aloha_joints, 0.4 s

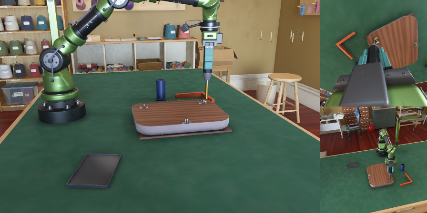R joints 11 44 10 55 -37 97 -19, 542 -62 183, 0 0 -100, -25 -97 0, 32. Camera 200 -1078 375, 15 94 -32, 99 -16 -1
[0.196, 0.767, 0.168, 0.962, -0.637, 1.699, -0.325, 0.34]

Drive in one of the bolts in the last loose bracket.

[0.175, 0.809, 0.161, 0.883, -0.657, 1.746, -0.339, 0.01]
